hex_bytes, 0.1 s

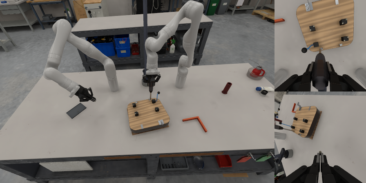R -364 715 654, 61 79 1, -68 54 -50, 2. L 74 676 758, -1 100 -2, -100 -1 -2, 30. Camera 929, -3 71 71, 100 5 0

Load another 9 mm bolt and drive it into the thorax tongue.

8517CD86784184369EFEE800800800800800800C52
